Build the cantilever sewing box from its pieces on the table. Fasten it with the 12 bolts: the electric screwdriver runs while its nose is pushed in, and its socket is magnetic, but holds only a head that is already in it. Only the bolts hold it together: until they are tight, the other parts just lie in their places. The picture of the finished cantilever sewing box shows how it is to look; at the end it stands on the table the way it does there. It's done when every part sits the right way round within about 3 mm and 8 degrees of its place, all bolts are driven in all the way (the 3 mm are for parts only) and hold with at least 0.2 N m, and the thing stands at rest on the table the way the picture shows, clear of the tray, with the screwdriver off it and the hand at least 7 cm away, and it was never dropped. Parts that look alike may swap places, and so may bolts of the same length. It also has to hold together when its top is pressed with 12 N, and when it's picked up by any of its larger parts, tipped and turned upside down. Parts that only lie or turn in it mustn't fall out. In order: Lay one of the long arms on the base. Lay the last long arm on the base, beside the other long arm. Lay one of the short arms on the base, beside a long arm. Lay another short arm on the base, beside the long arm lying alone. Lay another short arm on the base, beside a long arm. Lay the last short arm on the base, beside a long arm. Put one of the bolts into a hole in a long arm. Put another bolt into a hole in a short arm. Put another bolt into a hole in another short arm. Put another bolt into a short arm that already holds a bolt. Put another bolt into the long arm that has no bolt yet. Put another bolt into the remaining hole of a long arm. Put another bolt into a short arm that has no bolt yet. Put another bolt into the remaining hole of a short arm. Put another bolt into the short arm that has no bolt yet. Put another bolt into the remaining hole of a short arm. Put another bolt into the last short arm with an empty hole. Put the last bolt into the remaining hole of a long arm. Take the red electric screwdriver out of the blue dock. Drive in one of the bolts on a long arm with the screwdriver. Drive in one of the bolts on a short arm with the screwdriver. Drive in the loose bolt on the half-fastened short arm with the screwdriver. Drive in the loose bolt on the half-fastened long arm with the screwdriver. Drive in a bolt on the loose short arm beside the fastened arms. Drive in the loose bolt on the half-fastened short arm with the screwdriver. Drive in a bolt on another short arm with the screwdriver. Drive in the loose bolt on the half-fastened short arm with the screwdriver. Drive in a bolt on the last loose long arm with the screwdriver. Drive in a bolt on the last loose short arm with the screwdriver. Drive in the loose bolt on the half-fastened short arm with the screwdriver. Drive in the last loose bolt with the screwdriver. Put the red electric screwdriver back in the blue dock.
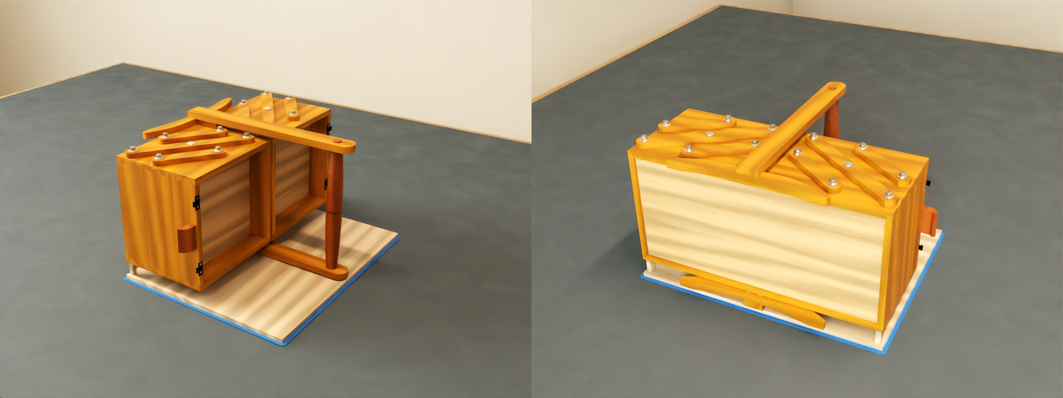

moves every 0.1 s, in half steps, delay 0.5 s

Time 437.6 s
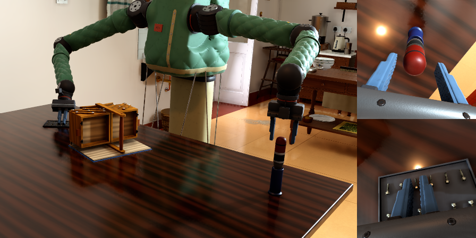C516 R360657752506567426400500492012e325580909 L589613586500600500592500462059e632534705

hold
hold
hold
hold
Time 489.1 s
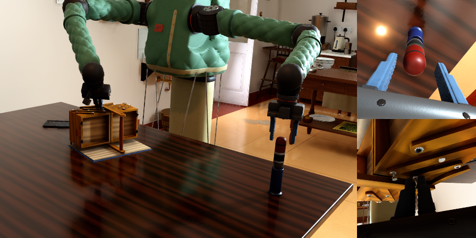C516 R418617689500577564400498503006e378516762 L589613586500600500592500462059e633532706

hold
R498498504
hold
hold
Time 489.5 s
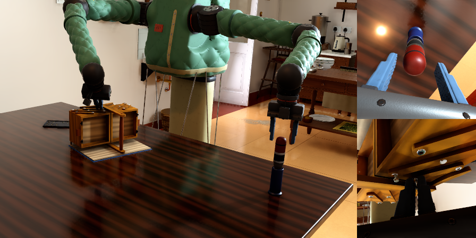C516 R418617689500577564400498502006e379517762 L589613586500600500592500462059e633532706

hold
hold
hold
hold
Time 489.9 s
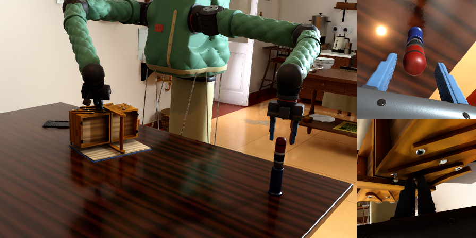C516 R418618689500577564400498503006e378517762 L589613586500600500592500462059e633532706

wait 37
R500498504500500500514
R500498504500500500504
hold
hold
R500492504
R495474509500498500500
R484460520500496496500
R465464541500486486500
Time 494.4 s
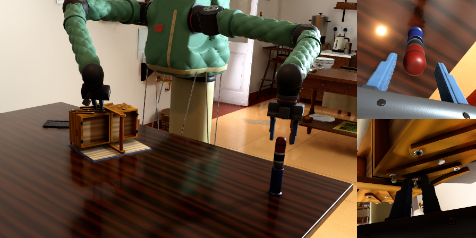C516 R417618689500577564400498503018e378517762 L589613586500600500592500462059e633532706

R447478559501472476500e453494530
R441492564500460468500
R448498557501454462504
R454504554501450458500
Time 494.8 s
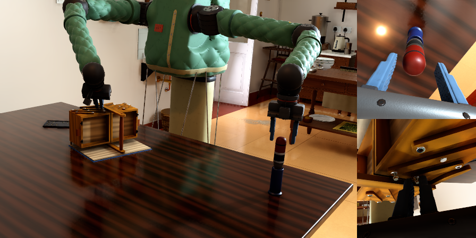C516 R418616690500577564400498502010e378516762 L590613586500600500592500462059e633532706

R456506554501450458503
R456510554501452458500
R454510554503450457500
R452510554503450457500e464528533
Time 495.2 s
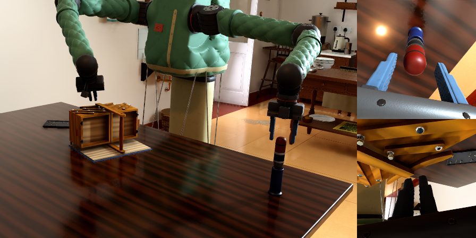C516 R409611700500577564402514483010e366511771 L589612587500600500592500462059e633532706

R454510554501450458500 Le480514482
R452510554501450458500e466528536
R454518556503450457503
R456510552501450458500
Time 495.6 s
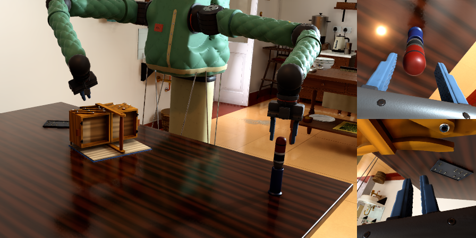C516 R399613711500576564424542451013e353515781 L590613586500600500592500462059e633532705

R456518554501450458505
R454520554503450455500
R454518552503452455500e474530535
R452522552501452458500 Le480508482
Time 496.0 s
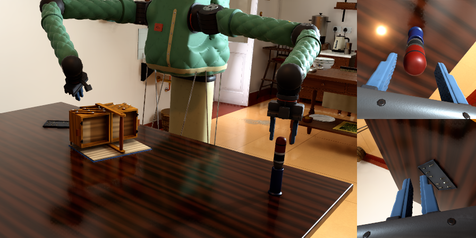C516 R389617722500576565463560430013e342519792 L589613587500600500592500462059e633533705

R452526552501450458500
R452524550501450458500
R452530552501452458505
R452528550501452458500
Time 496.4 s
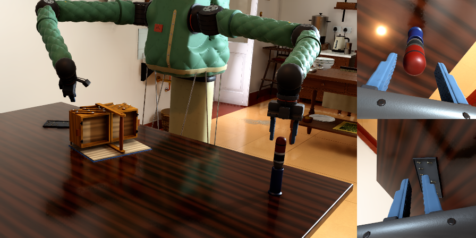C516 R380620733500575566511566425018e333524803 L589613586500600500592500462059e633533705

R454532550501450456500
R455534544501450456500
R455538542501450458497
R455544544501450458500
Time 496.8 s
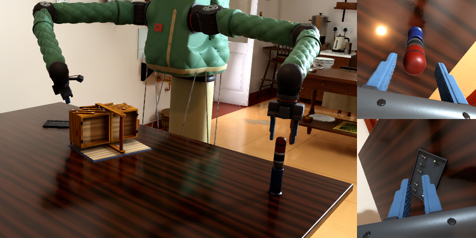C516 R370626743500575566556555438018e327528814 L589613586500600500592500462059e632532705

R459552543501454460500
R462558537502464469500
R471558528502476480500e505532495
R482552518501488488500
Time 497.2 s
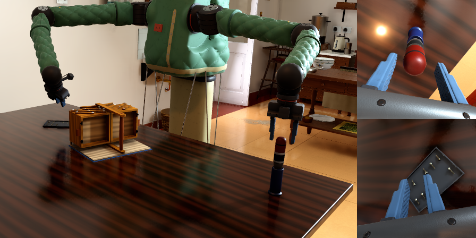C516 R360633753500575566588532464023e322534824 L589613586500600500592500462059e632532705

R491538509 L500496502
R498518504498498500500
hold
hold
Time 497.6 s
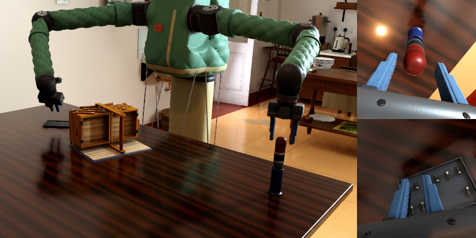C516 R351644761499574567600505495020e320541831 L589613586500600500592500462059e632533705

hold
hold
hold
hold
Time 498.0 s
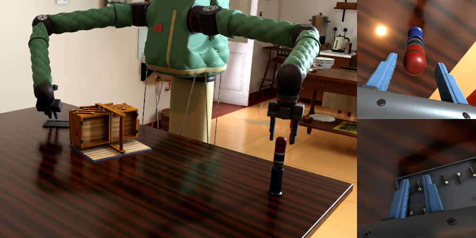C516 R348652764499574567600500501020e320544831 L589613586500600500592500462059e632533705

hold
hold
hold
hold
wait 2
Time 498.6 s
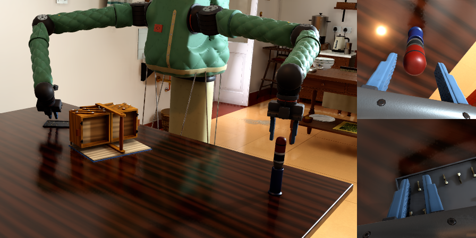C516 R348652764499574567600500501020e320544831 L589613586500600500592500462059e632533705

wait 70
R498498502500500500492
R500504502
R500512502
R500518502
R500518500
R500514502
R500510504
R500506504
hold
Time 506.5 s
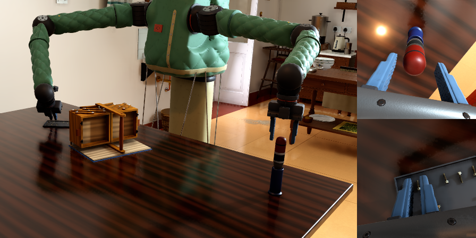C516 R348654764499574567600500501012e320545831 L589613586500600500592500462059e632533705

R500500502500500500488
hold
hold
hold
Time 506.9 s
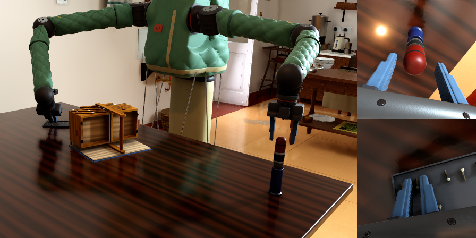C516 R348657763499574567600500501012e321547830 L589613586500600500592500462059e632533705

hold
hold
hold
hold
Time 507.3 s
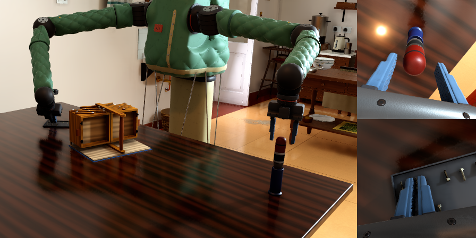C516 R348657763499574567600500501006e321548830 L589613586500600500592500462059e632533705

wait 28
R502488500
R505466493
R517442478494500503500
R533428460489502507500
R546424444480504515500e508458467
R551428437472508519500
R552432431464510522500
R550436428462512523500
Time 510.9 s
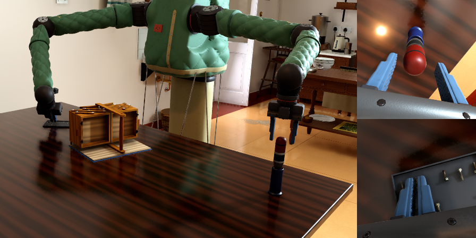C516 R349655762499574567600500501006e321546830 L589613586500600500592500462059e632533705

R552440427462512521500
R556440429462512519500
R558444431460512519500
R560442426458512517500e523472455
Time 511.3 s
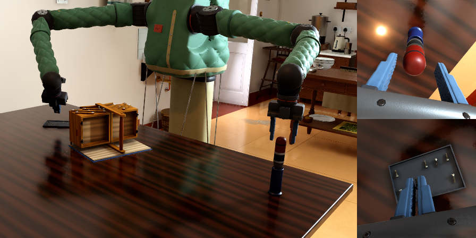C516 R357640751493582557599510498006e321537827 L590613586500600500592500462059e632533705

R564446426458512515500 Le482506484
R562450430459514513500e526484450
R564458430459514511500
R563448420455512511500
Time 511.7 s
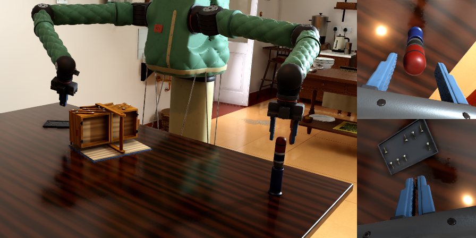C516 R369628736483593534596523485006e323529822 L589613586500600500592500462059e632533705

R561462424457512509500
R561460422455512508500
R561466422454512506500
R559474422456510503500
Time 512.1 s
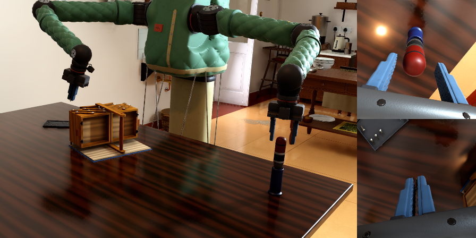C516 R382618720473596508591528468006e326524814 L589613586500600500592500462059e632533705

R559484422458510501500
R561496420460508501500
R558514427468506500500
R542534445480504500500
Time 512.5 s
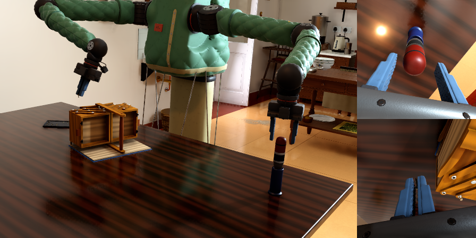C516 R395608702466592480585521451006e332522805 L589613586500600500592500462059e632532705

R526544467490502501500
R512542486
R504528500
R498510504
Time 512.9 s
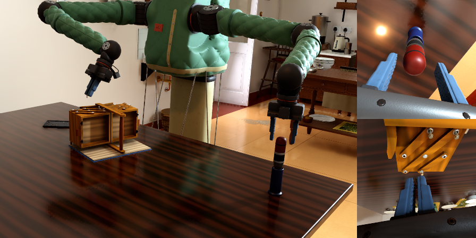C516 R408605685462582456580506441006e340526794 L589613586500600500592500462059e632532705

hold
hold
hold
hold
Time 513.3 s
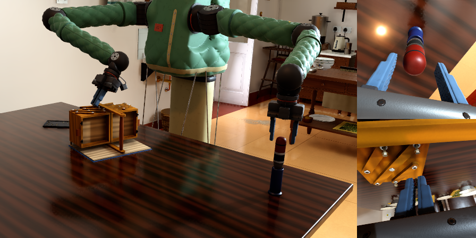C516 R415613676461577450579501439006e347533787 L589613586500600500592500462059e632532705

hold
hold
hold
hold
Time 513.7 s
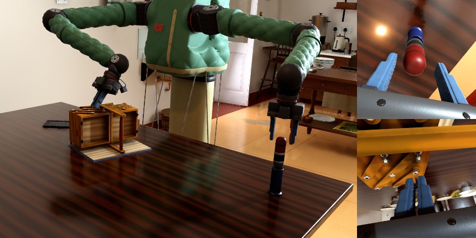C516 R415615676461577450579500439006e347534787 L589613586500600500592500462059e632532705

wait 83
R498500502498500498500
R498504502
R498504502
R498504502
R498504502
R500502504
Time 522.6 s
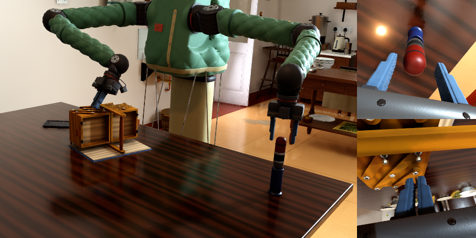C516 R415615676461577450579501439006e347534787 L589613586500600500592500462059e632532705

R500500504
hold
R498498502
R498498502
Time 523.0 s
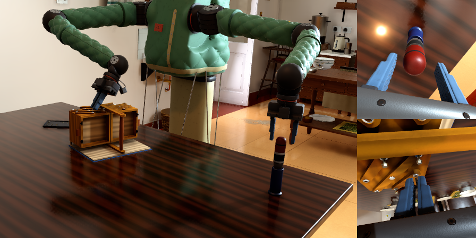C516 R414616676461577449579499439006e347535787 L589613586500600500592500462059e632532705

hold
R500498502
hold
hold
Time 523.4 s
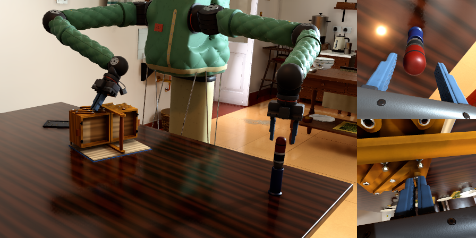C516 R414617676461577449579499439006e347536787 L589613586500600500592500462059e632532705

R500498502
R500500502
R500500502
hold
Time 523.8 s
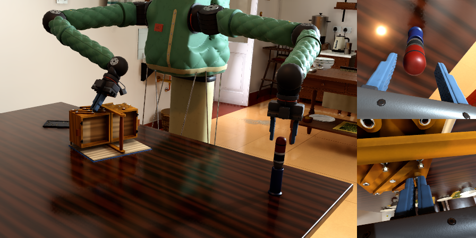C516 R414617675461577449579499439006e347536787 L589613586500600500592500462059e632532705

hold
hold
hold
hold
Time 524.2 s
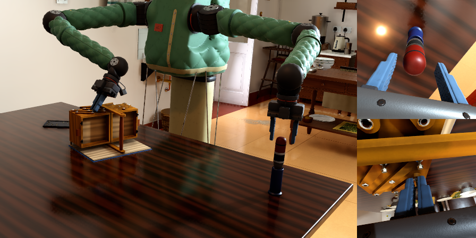C516 R414618675461577449579499439006e347536787 L589613586500600500592500462059e632532705

hold
hold
hold
hold
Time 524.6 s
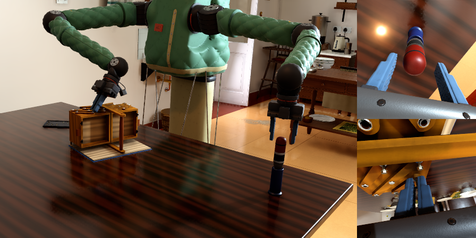C516 R414618675461577449579499439006e347536787 L589613586500600500592500462059e632532705

hold
hold
hold
hold
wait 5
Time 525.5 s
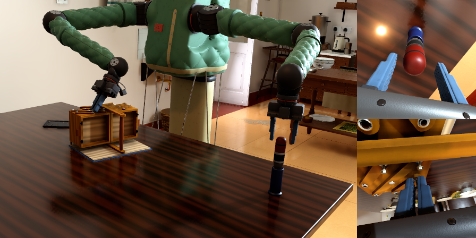C516 R414618675461577449579499439006e347536787 L589613586500600500592500462059e632532705

hold
hold
hold
hold
hold
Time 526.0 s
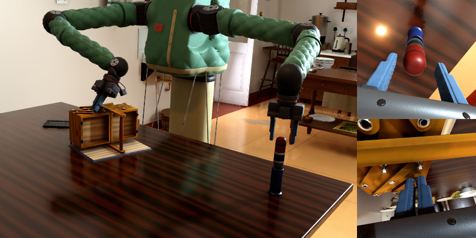C516 R414618675461577449579499439006e347536787 L589613586500600500592500462059e632532705

hold
hold
hold
hold
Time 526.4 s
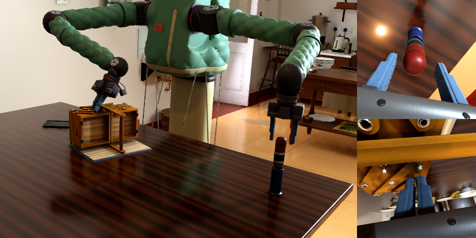C516 R414618675461577449579499439006e347536787 L589613586500600500592500462059e632532705

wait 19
R500498504500498500514
R500498504500498500504
hold
hold
R500492502
R498472504
R495452513502500500500
R480444539508500501500
R464446565518498502500
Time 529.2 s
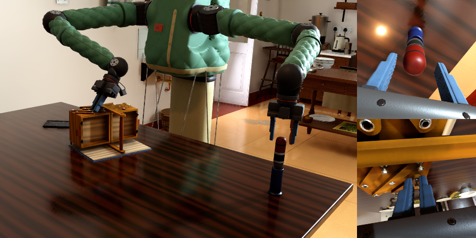C516 R415618675462577449580500440010e347536787 L589613586500600500592500462059e632532705

R455466580531494502500
R450490587541490503505
R448510589547490502500
R446516587548488500504
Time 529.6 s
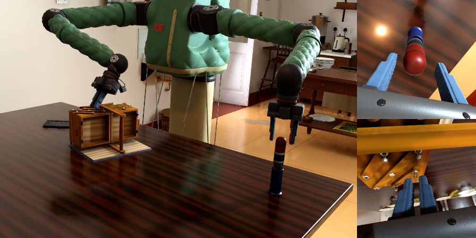C516 R414613676462577449580500440010e346533788 L589613586500600500592500462059e632532705

R448524583548488496500
R448530585550488496500
R450532585550488494500
R450532585547488492503
